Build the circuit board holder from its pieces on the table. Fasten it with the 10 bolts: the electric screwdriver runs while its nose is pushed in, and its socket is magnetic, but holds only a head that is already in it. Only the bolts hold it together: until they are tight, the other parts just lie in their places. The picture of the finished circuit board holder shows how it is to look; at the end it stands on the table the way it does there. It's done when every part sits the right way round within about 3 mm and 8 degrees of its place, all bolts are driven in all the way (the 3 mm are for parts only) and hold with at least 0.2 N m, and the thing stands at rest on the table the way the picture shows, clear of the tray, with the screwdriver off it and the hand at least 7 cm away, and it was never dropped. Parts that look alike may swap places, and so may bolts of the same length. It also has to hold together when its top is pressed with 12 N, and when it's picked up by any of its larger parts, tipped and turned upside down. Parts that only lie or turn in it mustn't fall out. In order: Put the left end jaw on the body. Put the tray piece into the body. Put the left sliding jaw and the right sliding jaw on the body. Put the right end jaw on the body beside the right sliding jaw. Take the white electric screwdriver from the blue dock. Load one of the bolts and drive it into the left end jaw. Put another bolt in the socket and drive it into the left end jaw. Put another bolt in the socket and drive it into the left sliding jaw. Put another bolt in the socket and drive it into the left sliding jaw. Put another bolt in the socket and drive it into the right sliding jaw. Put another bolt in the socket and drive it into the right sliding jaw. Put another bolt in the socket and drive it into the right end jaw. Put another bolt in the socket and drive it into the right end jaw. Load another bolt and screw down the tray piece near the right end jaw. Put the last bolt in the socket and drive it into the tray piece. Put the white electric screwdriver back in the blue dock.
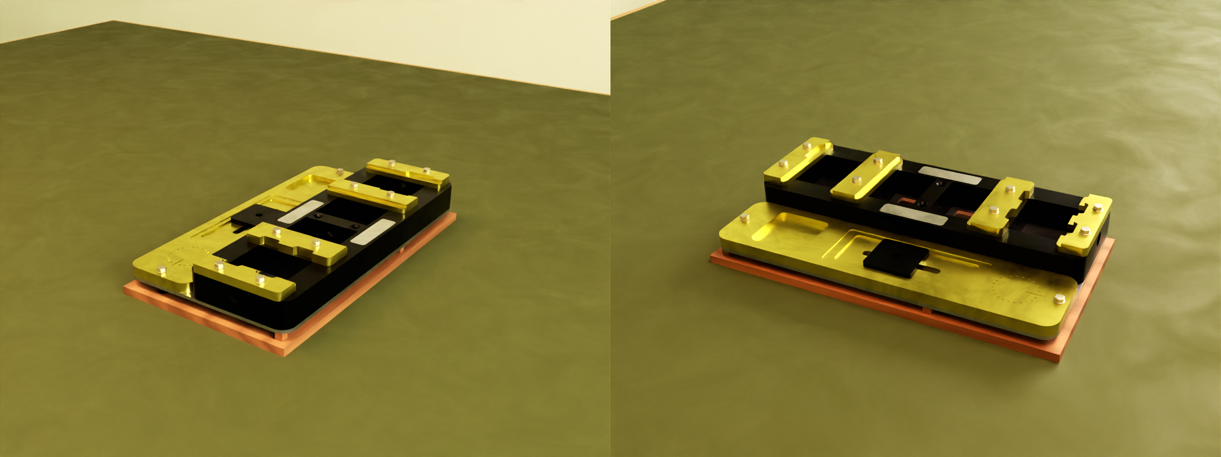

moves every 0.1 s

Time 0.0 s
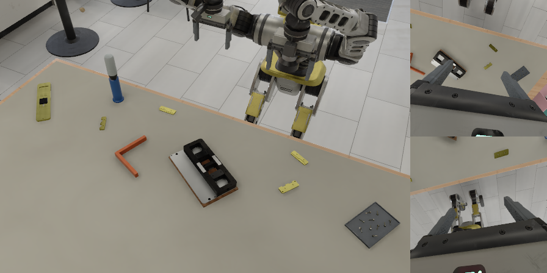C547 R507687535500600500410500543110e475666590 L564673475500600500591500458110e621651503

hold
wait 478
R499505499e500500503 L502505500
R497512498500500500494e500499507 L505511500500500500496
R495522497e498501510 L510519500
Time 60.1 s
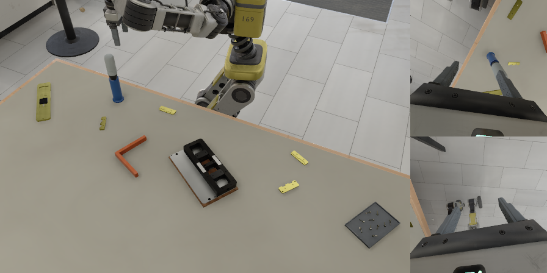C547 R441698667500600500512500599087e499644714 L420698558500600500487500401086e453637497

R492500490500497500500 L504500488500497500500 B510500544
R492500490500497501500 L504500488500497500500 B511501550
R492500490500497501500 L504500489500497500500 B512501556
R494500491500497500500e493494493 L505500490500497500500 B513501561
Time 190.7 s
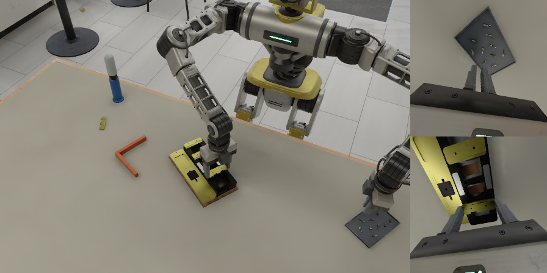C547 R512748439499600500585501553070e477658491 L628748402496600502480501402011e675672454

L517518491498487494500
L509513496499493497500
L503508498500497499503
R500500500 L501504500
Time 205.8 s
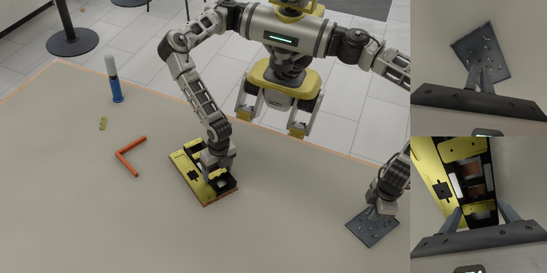C547 R512752438500600500585500553080e478661490 L632754401500600501490501401010e674673453

R500498501
R500495500
R499489500
R498482501
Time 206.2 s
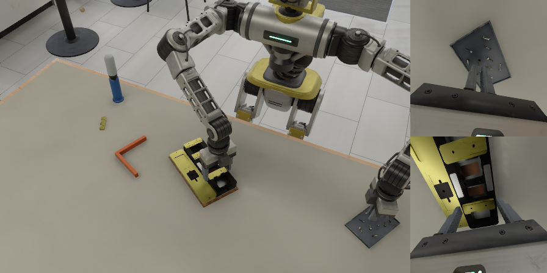C547 R512750439500600500585500553080e477660491 L632753401500600501490501401010e674673453

R492481505500498500504
R484483510500495500500
R474488515500493499500
R465494521500490499500
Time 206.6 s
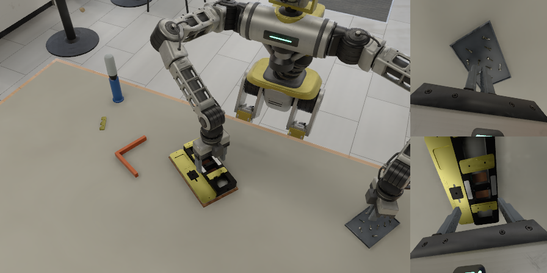C547 R505743443500600500581500559084e471655497 L632753401500600501490501401010e674673453

R458498526500488500500
R455500528500487500500
R454501529501487500500
R453501529501487500500e474507540
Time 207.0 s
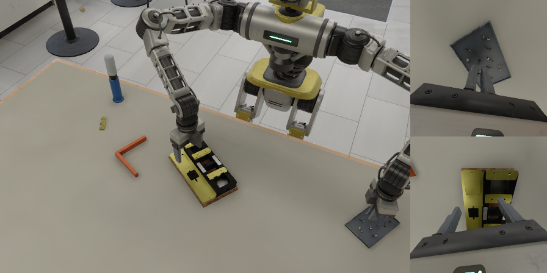C547 R485742454500600500568500573084e458654512 L632753401500600501490501401010e674673453

R453501529500487500504
R453501529500487501500
R454500528500487501500
R454500528500487500500
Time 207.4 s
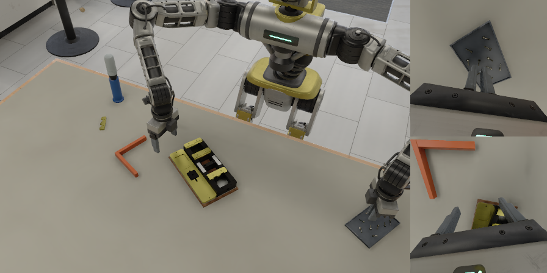C547 R465743467500600500552500585088e449657530 L632754401500600501490501401010e674673453

R454501529500487500500e490512539
R453502529501487500500
R453502529501487500503
R454501529500487501500 L500501500
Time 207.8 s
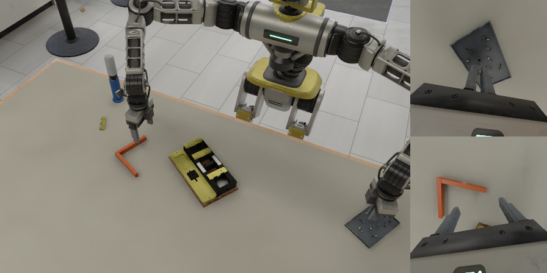C547 R444743479500600500534499594091e445661546 L632753401500600501490501401010e673673453

R454500529500487501495
R454501528500487500500
R454501528500487500500
R454501529500486500500
